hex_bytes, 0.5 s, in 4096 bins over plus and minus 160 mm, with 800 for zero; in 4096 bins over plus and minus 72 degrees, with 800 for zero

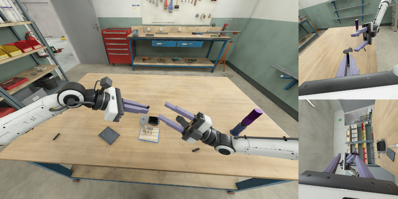R 63 318 277, -87 -26 41, -34 93 -14, 60. L -20 329 298, 77 56 29, 30 8 -95, 10. Base. Head -4 42. Camera 598, 0 67 74, 100 0 0

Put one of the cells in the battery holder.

9D05A43DE8008008008606CA7D6AE87034399B5F09800800800800800
